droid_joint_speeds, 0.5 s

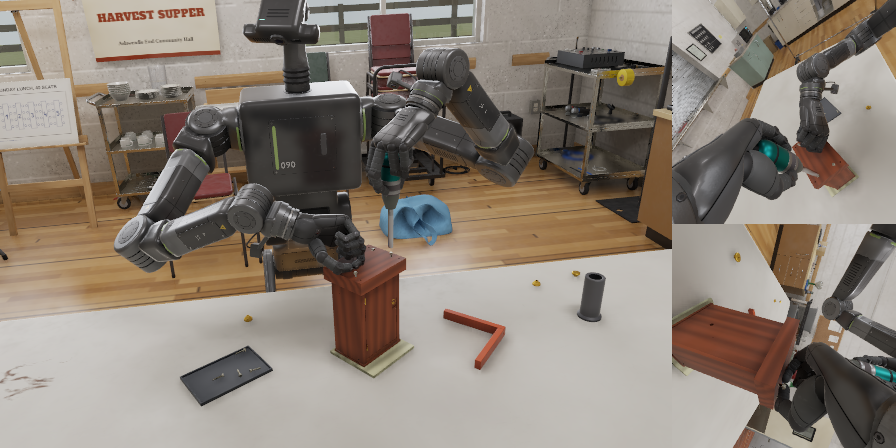R joints 57 28 -52 106 79 -50 -89, 501 55 198, 71 50 -49, -57 82 -1, 0, tips 17 38 106, 19 56 107, 7 43 72, -10 40 64, -21 39 58. L joints 80 38 -37 107 88 -95 2, 454 130 338, 3 -4 -100, -50 86 -5, 26, tips 16 -27 124, 24 -69 125, 6 -69 125, -10 -43 56, -22 -42 51. Torso joints 249. Base. Camera 1331 -71 654, -91 10 -40, 13 99 -5

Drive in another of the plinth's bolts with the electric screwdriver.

[0.00, 0.00, 0.00, 0.00, 0.00, 0.00, 0.00, 1.00, 0.000, 0.000, 0.000, 0.000, 0.000, 0.000, 0.000, 0.000, 0.000, 0.000, 0.000, 0.000, 0.000, 0.000, 0.000, 0.00, 0.00, 0.00, 0.00, 0.00, 0.00, 0.00, 0.88, 0.002, 0.000, 0.000, 0.000, 0.000, 0.000, 0.000, 0.000, 0.000, 0.000, 0.000, 0.000, 0.000, 0.000, 0.000, 0.000, 0.000, 0.000, 0.000]
